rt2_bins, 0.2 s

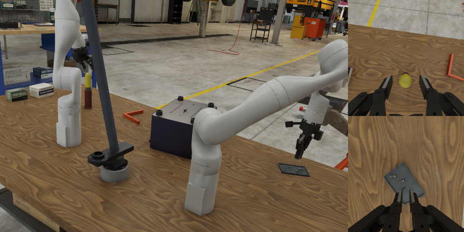R 558 -512 78, -13 8 -99, 98 -11 -14, 14. L 406 618 239, 49 8 -87, 16 -99 0, 57. Camera -730 -706 627, 79 51 -35, 57 -82 10

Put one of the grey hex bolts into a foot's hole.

0 132 120 116 129 128 136 211 128 128 128 128 128 128 86
